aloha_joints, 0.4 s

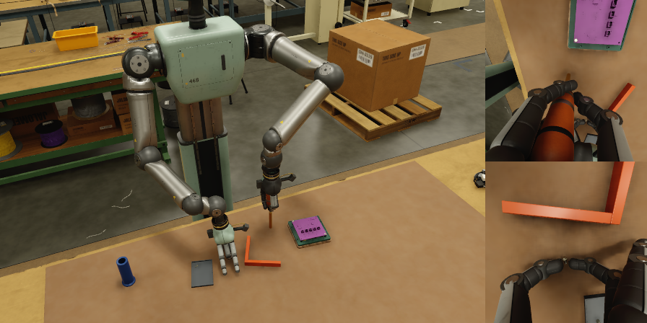R joints 17 10 -29 74 -54 -65 95, 491 -72 1, 10 13 -99, 96 -26 6, 7, tips 0 -13 128, 23 101 131, 0 11 130, -23 102 129. L joints 86 23 -123 102 -58 -7 -22, 433 120 134, -6 0 -100, 99 -14 -6, 22, tips 0 18 145, 23 7 143, 0 -22 148, -23 8 141. Torso joints 883. Base. Camera 1501 -323 1190, -77 25 -59, 34 94 -5
[1.505, 0.409, -2.139, 1.780, -1.012, -0.123, -0.377, 0.17, 0.000, 0.018, 0.145, 0.023, 0.007, 0.143, 0.000, -0.022, 0.148, -0.023, 0.008, 0.141, 0.289, 0.179, -0.514, 1.283, -0.940, -1.127, 1.661, 0.05, 0.000, -0.013, 0.128, 0.023, 0.101, 0.131, 0.000, 0.011, 0.130, -0.023, 0.102, 0.129, 0.883, 0.000, 0.000, 0.000]

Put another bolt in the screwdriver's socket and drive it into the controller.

[1.506, 0.408, -2.138, 1.777, -1.013, -0.119, -0.379, 0.05, 0.000, 0.000, 0.138, 0.023, 0.010, 0.140, 0.000, 0.008, 0.134, -0.023, 0.008, 0.141, 0.294, 0.181, -0.524, 1.268, -0.923, -1.115, 1.649, 0.00, 0.000, -0.009, 0.128, 0.023, 0.103, 0.129, 0.000, 0.006, 0.130, -0.023, 0.102, 0.129, 0.883, 0.000, 0.000, 0.000]
